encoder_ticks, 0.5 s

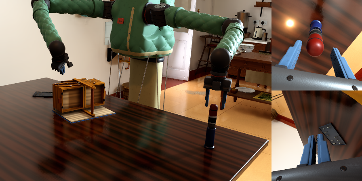R joints 96 13 -118 84 -62 100 -41, 713 -9 199, -51 -40 -76, 79 13 -60, 6. L joints 67 83 -77 71 91 -79 2, 651 926 203, 0 0 -100, -26 97 0, 59. Torso joints 754. Camera 1954 1449 631, -78 -57 -27, -60 80 5
3136,2200,705,3007,1337,3185,1582,6,2810,2992,1173,2852,3078,1149,2076,59,754

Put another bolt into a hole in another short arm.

3168,2115,677,2934,1412,3177,1988,0,2809,2992,1173,2854,3078,1149,2077,59,753
